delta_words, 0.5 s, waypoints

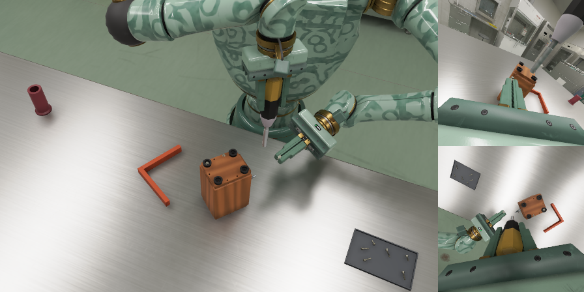R 105 612 610, 3 99 -13, -97 0 -25, 33. L 146 787 607, -78 12 -61, -62 -26 74, 2. Base. Camera 933, 0 78 63, 100 0 0

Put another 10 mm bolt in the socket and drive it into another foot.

R up 1 away 1 tipaway 0 close 33 L left 35 up 9 away 19 tipnear 10 cw 13 tipright 12 close 2 B500500500
